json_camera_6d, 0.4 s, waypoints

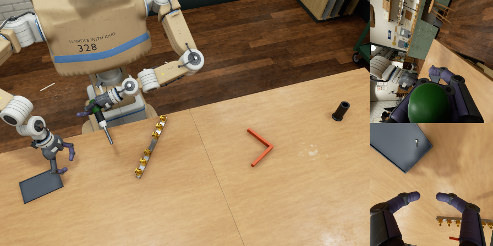R -439 157 1200, 28 62 73, 25 -78 57, 30, tips 0 -30 131, 0 17 131. L -416 -33 1225, -89 45 4, 11 14 98, 0, tips 0 2 139, 0 17 62. Base. Camera 1131, 1 -59 -81
{"right": {"position": [-0.439, 0.157, 1.200], "rotation": [-0.927, -0.023, 0.374, 0.251, -0.780, 0.573], "gripper": 0.030, "thumb": [0.000, -0.030, 0.131], "index": [0.000, 0.017, 0.131]}, "left": {"position": [-0.416, -0.033, 1.225], "rotation": [-0.439, -0.882, 0.170, 0.109, 0.136, 0.985], "gripper": 0.000, "thumb": [0.000, 0.002, 0.139], "index": [0.000, 0.017, 0.062]}, "base": [0.000, 0.000, 0.000]}

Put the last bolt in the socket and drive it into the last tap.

{"right": {"position": [-0.489, 0.172, 1.217], "rotation": [-0.885, 0.421, -0.197, -0.452, -0.680, 0.578], "gripper": 0.017, "thumb": [0.000, -0.018, 0.130], "index": [0.000, 0.013, 0.131]}, "left": {"position": [-0.419, -0.042, 1.314], "rotation": [-0.234, -0.828, 0.511, 0.369, 0.410, 0.834], "gripper": 0.000, "thumb": [0.000, -0.003, 0.138], "index": [-0.004, -0.011, 0.021]}, "base": [0.000, 0.000, 0.000]}
